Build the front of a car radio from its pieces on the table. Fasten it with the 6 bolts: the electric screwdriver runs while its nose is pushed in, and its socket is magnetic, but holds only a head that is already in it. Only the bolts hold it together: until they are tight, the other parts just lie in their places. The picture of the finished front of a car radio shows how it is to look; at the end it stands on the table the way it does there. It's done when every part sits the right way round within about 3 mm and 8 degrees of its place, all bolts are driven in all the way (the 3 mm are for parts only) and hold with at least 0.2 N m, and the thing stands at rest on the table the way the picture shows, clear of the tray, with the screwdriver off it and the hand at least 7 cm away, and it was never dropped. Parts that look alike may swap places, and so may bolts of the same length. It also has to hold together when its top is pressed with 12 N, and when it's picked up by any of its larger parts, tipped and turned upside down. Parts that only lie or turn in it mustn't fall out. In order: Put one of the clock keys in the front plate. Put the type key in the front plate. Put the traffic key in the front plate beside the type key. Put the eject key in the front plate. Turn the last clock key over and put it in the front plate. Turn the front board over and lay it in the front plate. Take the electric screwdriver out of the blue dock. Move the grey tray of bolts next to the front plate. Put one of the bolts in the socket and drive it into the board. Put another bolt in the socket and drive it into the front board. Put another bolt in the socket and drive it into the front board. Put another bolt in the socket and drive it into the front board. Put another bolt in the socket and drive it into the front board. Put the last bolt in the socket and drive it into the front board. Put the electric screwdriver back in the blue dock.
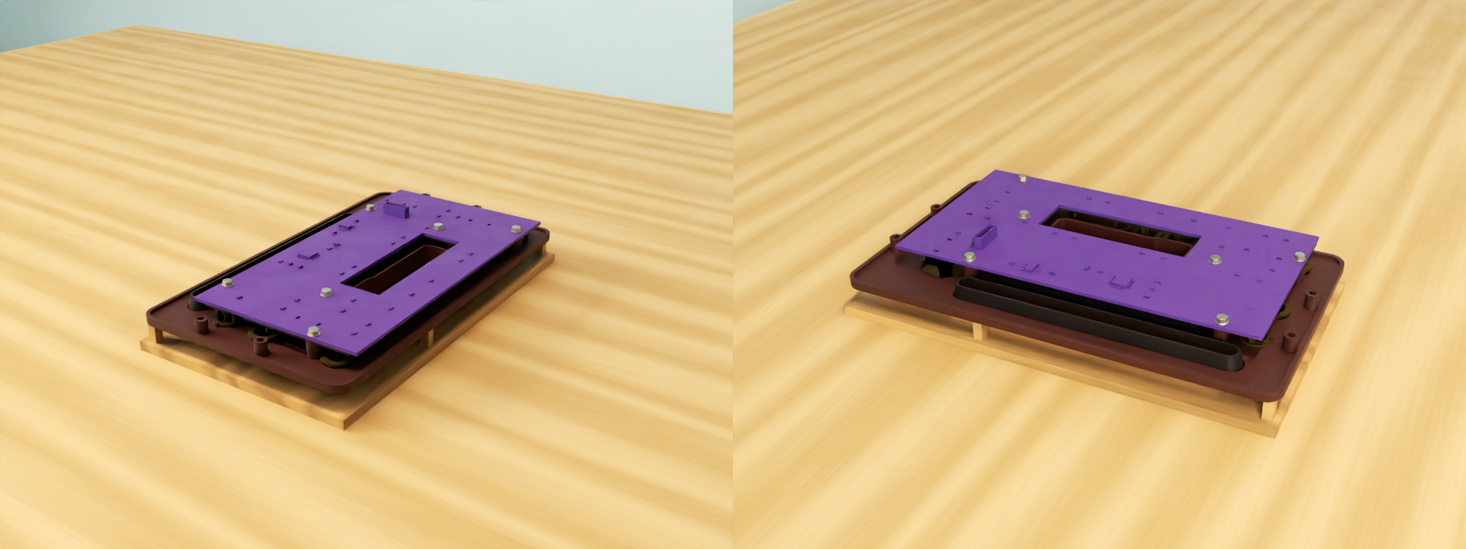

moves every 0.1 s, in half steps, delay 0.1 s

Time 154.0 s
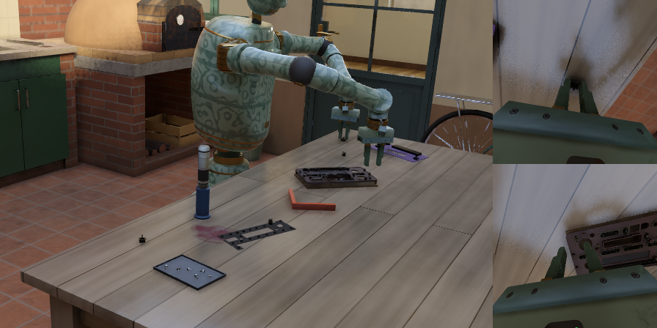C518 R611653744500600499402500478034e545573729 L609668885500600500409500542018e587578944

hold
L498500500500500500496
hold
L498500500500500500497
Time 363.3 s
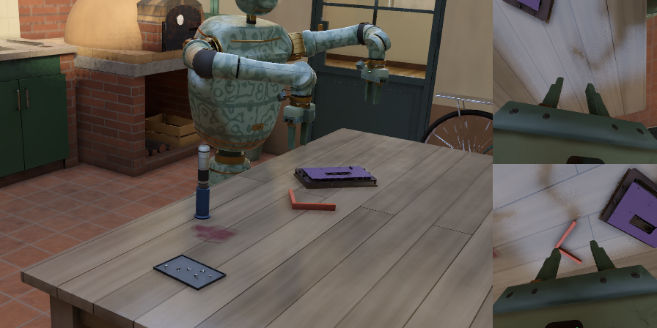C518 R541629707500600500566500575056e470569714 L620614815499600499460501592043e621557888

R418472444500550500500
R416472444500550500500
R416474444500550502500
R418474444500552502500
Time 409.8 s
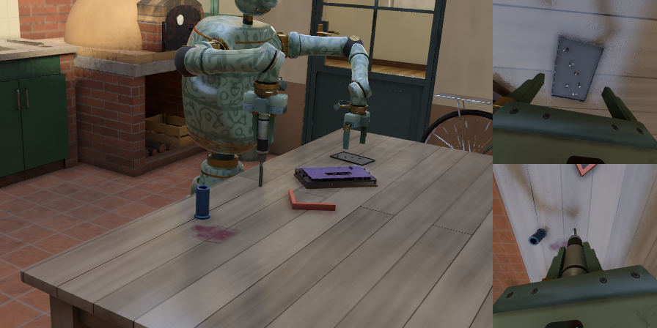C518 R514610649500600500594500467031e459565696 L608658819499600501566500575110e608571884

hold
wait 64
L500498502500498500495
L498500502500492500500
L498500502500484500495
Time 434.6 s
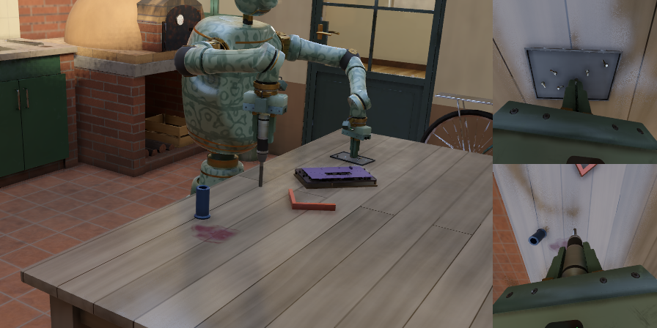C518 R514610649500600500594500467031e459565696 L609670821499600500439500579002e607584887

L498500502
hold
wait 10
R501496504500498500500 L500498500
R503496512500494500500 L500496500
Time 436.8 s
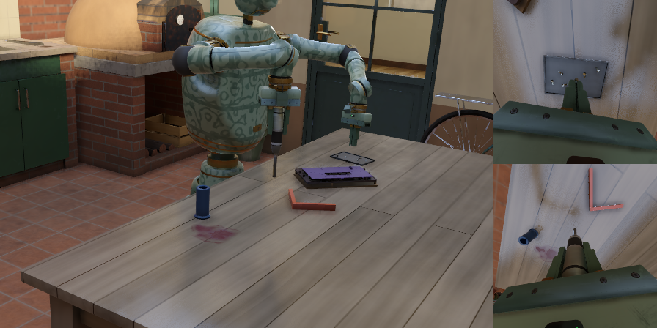C518 R527609674500600500597500525031e458564696 L605656816491597479432509573002e605582897

R545498582502444500500 L463482453451482531500
R545498582500442500500 L463484453450482533500
R544498580500444500500 L463482453448480536500
R542496581502444500500 L464480455449482540500
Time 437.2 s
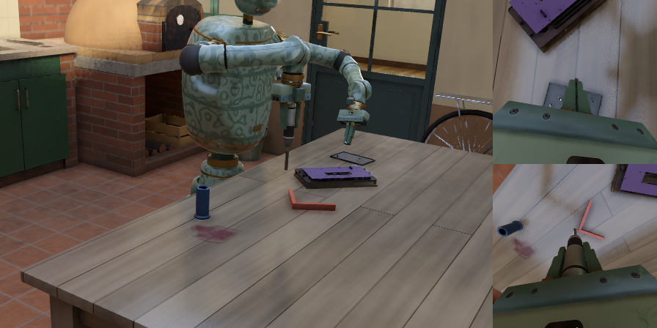C518 R536609692499600500577501564031e464563695 L597652805474579444420515557002e601590905

R540496581502444500500 L466480454449484540500
R540496579500444500500 L466480456451486539500
R542494579500444500500 L464482459456488540500
R542494579502444498500 L466484456461490535500
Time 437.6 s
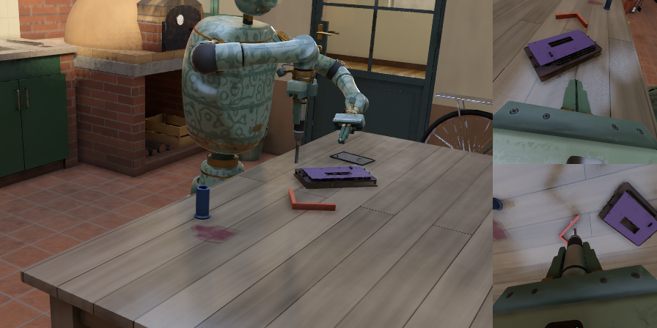C518 R545609710499600499543501590031e474562696 L590648796463544418411507545002e595603908

R544496580502444500500 L470490457468492530500
R544498579500446500500e563484515 L475496462478494521500
R544498579500446500500 L479502470486496513500
R542498581502444500500 L483506477493498506500
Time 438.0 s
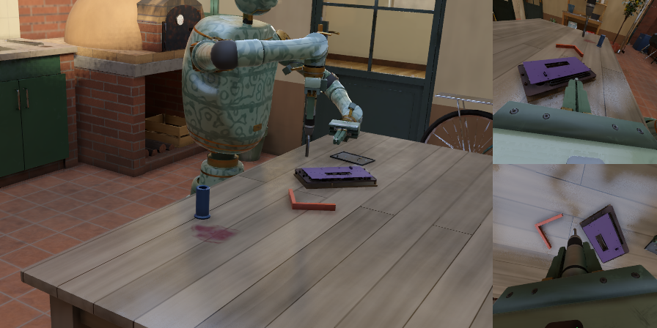C518 R555609728499600499501501600031e488559700 L585646787461522411408500540002e589615904

R542500581502444500500 L490506482
R542498579502444498500 L495502489
R542498581502444498500 L497500497
R542498581500446500500 L498500500
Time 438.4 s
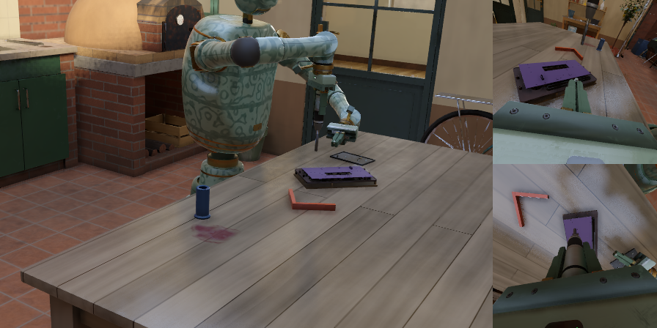C518 R564609746500600500458500591031e503557706 L583647784461521410408500539002e589617902

R544498580500444500500 Le508500498
R546496580500444498500 L500500500
R544496579502444498500
R540494579502446500500
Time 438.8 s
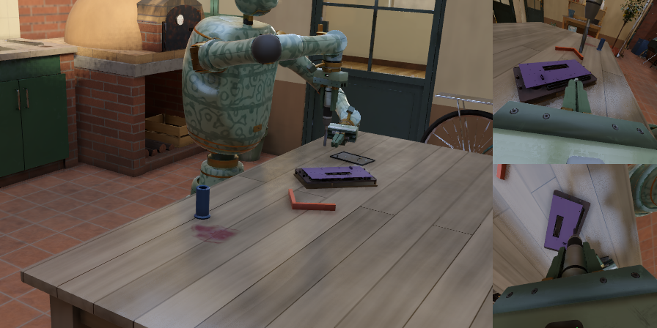C518 R574609764500600499424500565031e518555717 L584648784461521410408500539002e590617902

R537496578500448500500
R535496568500454498500
R530496553500462498500
R521494538502474500500
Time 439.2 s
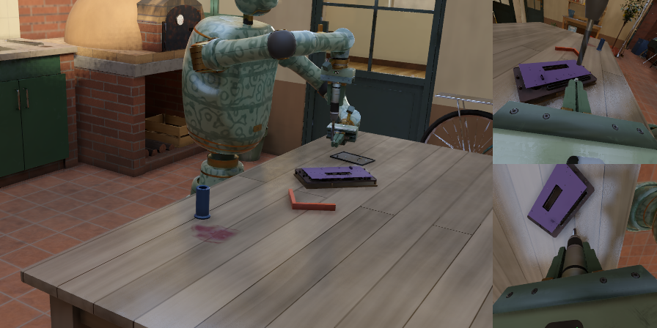C518 R580609778500600499407500537031e526554727 L584648784461521410408500539002e590617902

R514494528502484500500
R507496515500492498500
R503498505
hold
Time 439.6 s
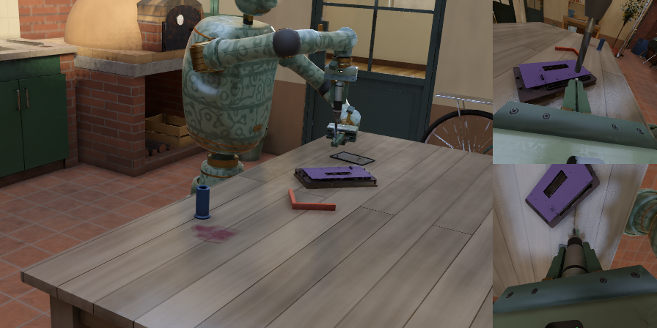C518 R583609783500600499403500526031e530553733 L584648784461521410408500540002e590617902

R500496500
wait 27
L498496498
L499494496
L499492496
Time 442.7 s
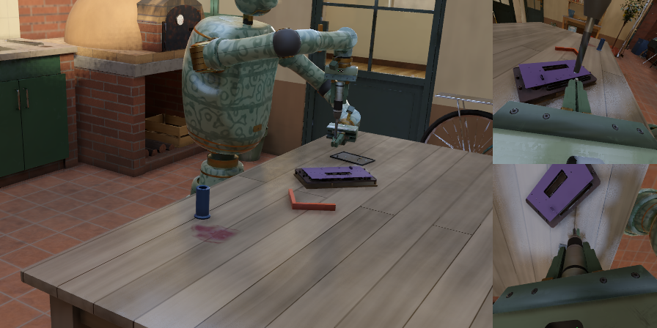C518 R583609783500600499404500526031e530553733 L583647784461521410408500540002e590616901

L499488496
L501486496
L502490498
R498498500500490500500 L500494500
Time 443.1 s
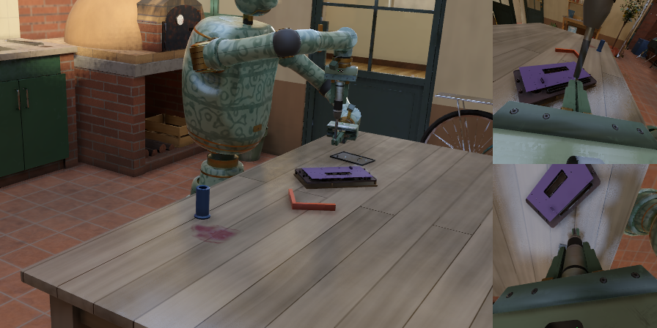C518 R583609783500600499404500526031e530553733 L584645783461521410408500540002e591615901

R498498500500472500500 L500494500498500500500
R498496500500450500500 L500494500
R498496500500430500500 L498496500500500500500
R498496500500418500500
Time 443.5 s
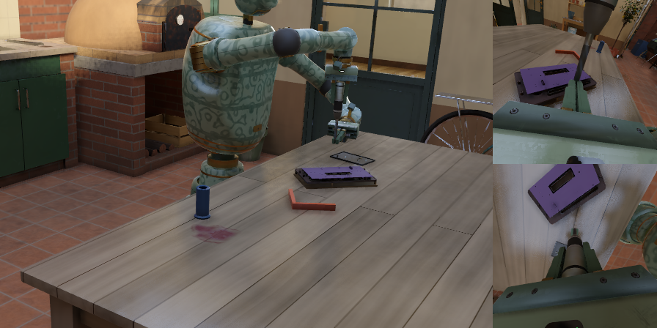C518 R583609783500600499400500505031e530552733 L584644783461520410408500540002e591615901

R498498502500416500500 L498500502
R498496502498414500500
R498496500498414500500
R498496500500416500500 L500498500
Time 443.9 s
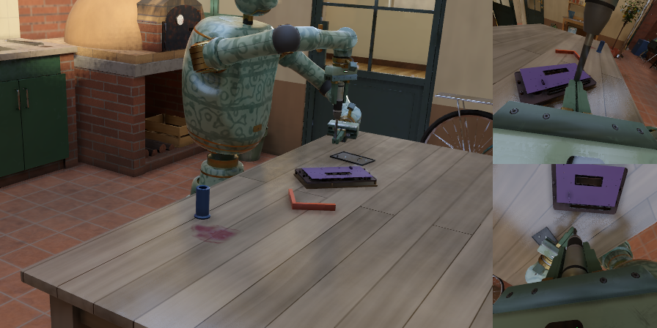C518 R583609783501600499422500437031e530549734 L584644783461520410408500539001e591615901

R498496498500414500500 L500498500
R498498500498426502500
R498498500498442502500 L498498502
R498498500498464500500
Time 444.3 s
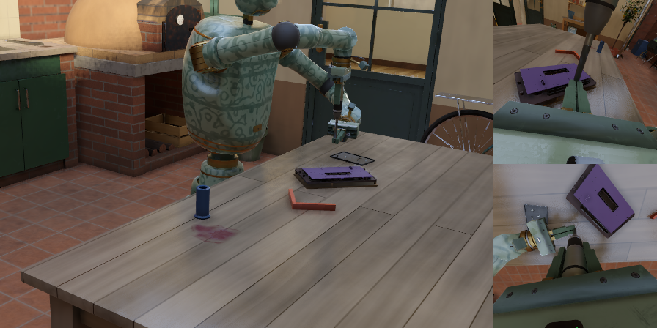C518 R583609783501600500471500404031e530548735 L584644783461521410408500539001e591615901

R498498498500486500500
hold
R498498500498500500500 L500500500
hold
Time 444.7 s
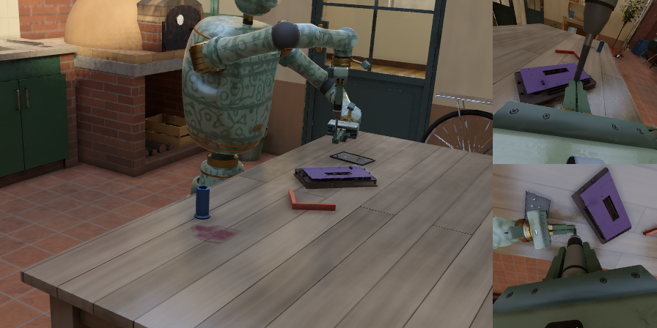C518 R583609783501600500482501402031e529547735 L584644783461521410408500540001e591615901

L500500500
hold
hold
hold
hold
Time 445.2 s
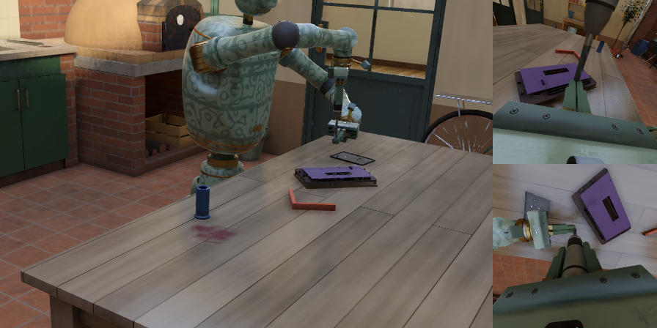C518 R583609783501600500482500402031e529547735 L584644783461521410408500540001e591615901

hold
hold
hold
hold
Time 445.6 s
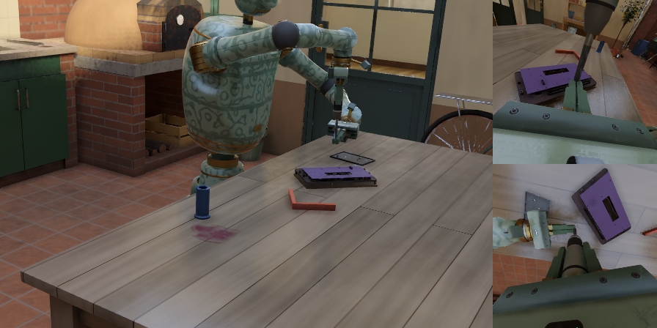C518 R583609783501600500482500402031e529547735 L584644783461521410408500540001e591615901

hold
hold
hold
hold
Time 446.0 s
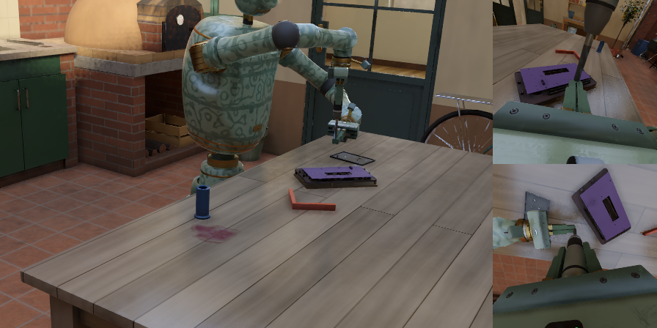C518 R583609783501600500482500402031e529547735 L584644783461521410408500540001e591615901

hold
hold
hold
hold
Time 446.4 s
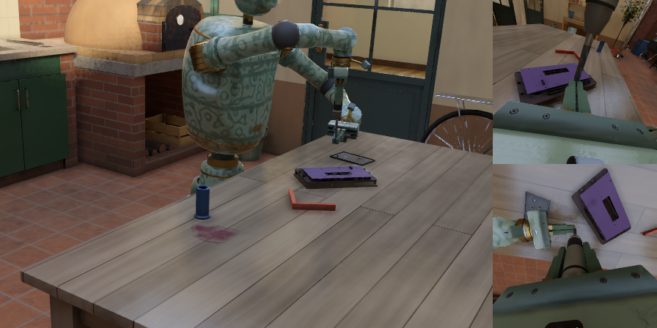C518 R583609783502600500482500402031e529547735 L584644783461521410408500540002e591615901

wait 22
L498496500
L496496501500500500514
L496496501500500500510
L498498500
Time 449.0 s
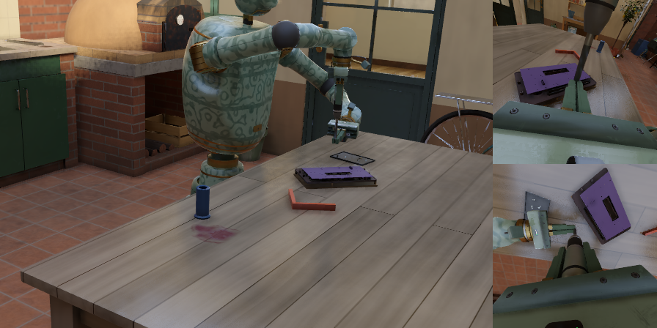C518 R583609783501600500482500402031e529547735 L584644783461521410408500540016e591615901

hold
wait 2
R498496500
R498494500 L500500502
R500490500 L503502505
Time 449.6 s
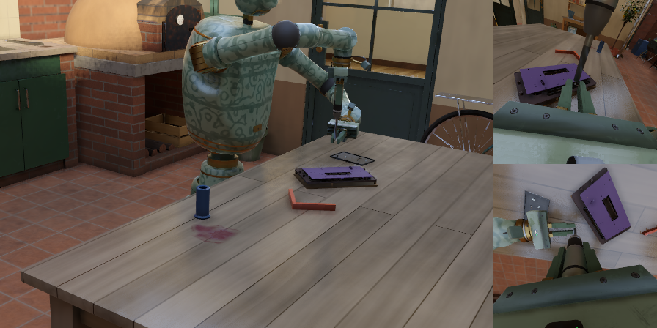C518 R583608783501600500482500402031e529547735 L584644783461521410408500540012e591615901

R502486498500504500500 L506504507502502498500
R505486493500512500500 L511506504503506497500
R510492481500524500500 L521510491509510494500
R516504470500538500500 L529512473514518489500
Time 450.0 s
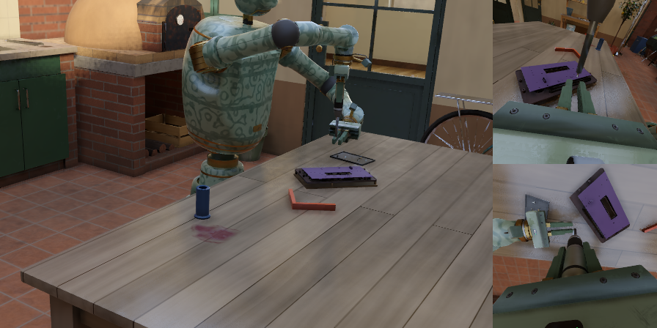C518 R584606781501600500475500403031e529546735 L586645784459523412409500542012e591614901

R522516458500552500500 L538514459519524486500
R526522451500560500500e501528485 L544516449523528483500
R526526451500562498500 L548514447524530480500e535454380
R525528456500558498500 L546514449525530482500
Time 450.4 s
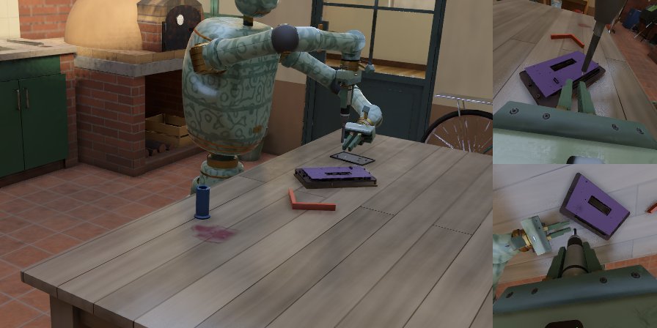C518 R591612771500600499434500425031e529551732 L596650773445543429421502562012e601607877

R519526465500546498500e505528495 L538512457519526484500
R513536477500534500500 L525526466516522488500
R509536486500520500500 L514528472510514492500
R503532495500508500500 L502526481507506494500
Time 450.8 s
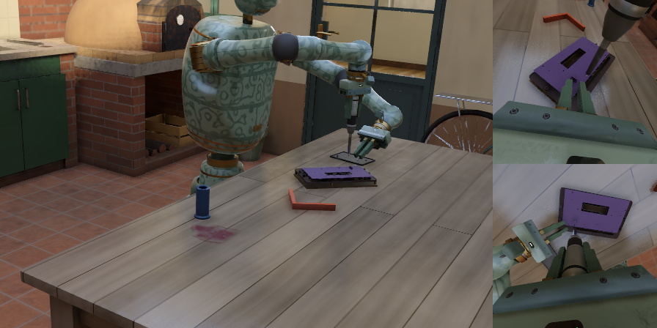C518 R594620765500600499416500446031e530558732 L603654764438556444433500574012e600601853

R498524500 L496520493
R498516502 L495512497
R498510502
hold
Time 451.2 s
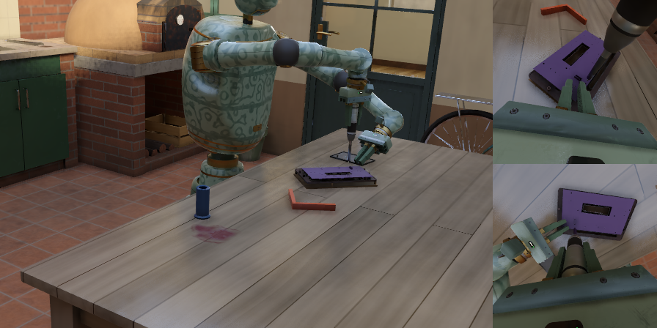C518 R594624765500600499416500446031e531560731 L603657763439557446434500575012e598602850

R498498502
hold
R498498500
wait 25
R498500500
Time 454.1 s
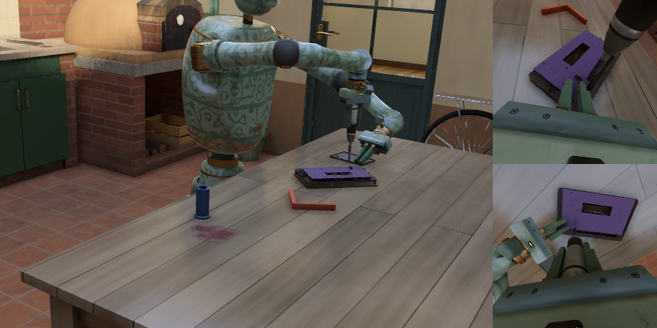C518 R594625765500600499416500446031e531561731 L603657763439557446433500575012e598602850

R498504500
R500506500
R500506502
R498506502
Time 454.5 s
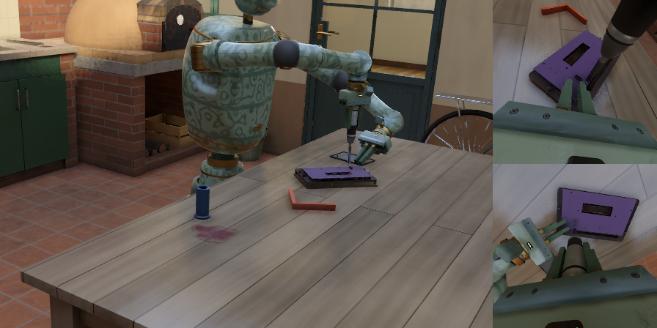C518 R594626765500600499416500446031e531562731 L603657763439557446433500575012e598602850

R498504500
R498502500
R498502500
R498502500
